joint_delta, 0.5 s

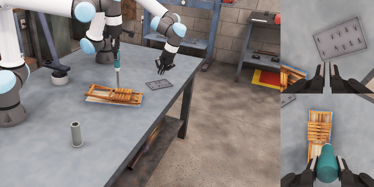R joints 30 2 97 104 89 6, 442 -43 292, 5 4 -100, 41 -91 -1, 34. L joints 5 22 95 101 88 124, 581 232 117, -30 -1 -96, 83 50 -26, 8. Camera 1077 -1069 772, -38 78 -51, 89 45 3

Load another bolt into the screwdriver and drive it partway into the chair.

R499516541539506483466 L512496612669571790501
